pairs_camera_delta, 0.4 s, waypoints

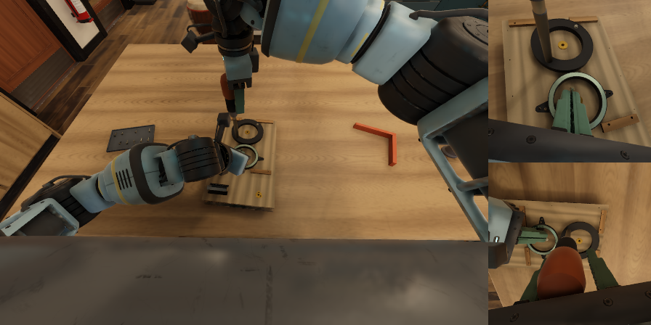R -15 -156 430, 2 51 86, -16 -85 50, 50. L -14 -25 509, 33 -10 94, 86 43 -26, 2. Base. Camera 473, 0 -51 -86

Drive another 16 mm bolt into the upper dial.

R: rotation rx=-0.4 ry=+0.1 rz=+0.0 | L: position x=+0 y=+4 z=+11 rotation rx=-0.8 ry=-0.4 rz=-0.1 grip=-2 | base forward=+0 left=+0 turn_left=+0.0
